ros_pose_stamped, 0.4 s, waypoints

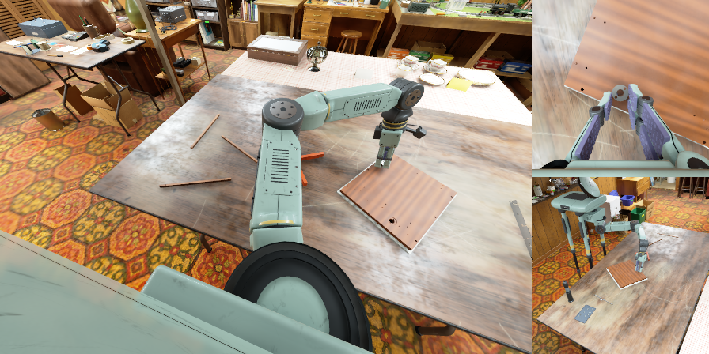R 786 -248 809, -5 -27 -96, -98 18 0, 25. Base. Head 19 53. Camera 226 24 1301, 56 19 -80, 32 -95 0
pose: {position: {x: 0.7857, y: -0.2484, z: 0.8089}, orientation: {x: 0.632, y: -0.762, z: 0.091, w: 0.107}}
gripper: {position: 0.0252}
base: {forward: 0.0000, left: 0.0000, turn_left: 0.000}
head: {pan: 0.326, tilt: 0.932}

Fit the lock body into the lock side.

pose: {position: {x: 0.7861, y: -0.2475, z: 0.8049}, orientation: {x: 0.632, y: -0.762, z: 0.090, w: 0.107}}
gripper: {position: 0.0197}
base: {forward: -0.0002, left: -0.0001, turn_left: 0.000}
